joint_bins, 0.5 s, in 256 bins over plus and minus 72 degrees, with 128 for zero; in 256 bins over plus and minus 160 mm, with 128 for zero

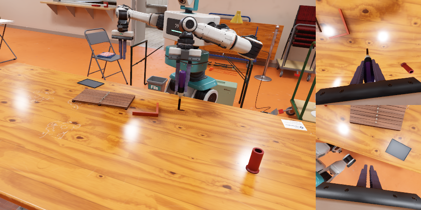R joints 105 61 -97 122 -81 91 21, 376 -248 177, 0 0 -100, 64 -76 0, 10. L joints 86 63 -70 100 -103 104 -103, 491 395 211, 16 17 -97, -69 72 1, 27. Torso joints 322. Base. Camera 1171 1006 570, -60 -67 -44, -76 64 7

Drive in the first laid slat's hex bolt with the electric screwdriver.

128 128 128 128 128 128 128 20 129 105 127 131 128 128 131 0 127 128 128 128
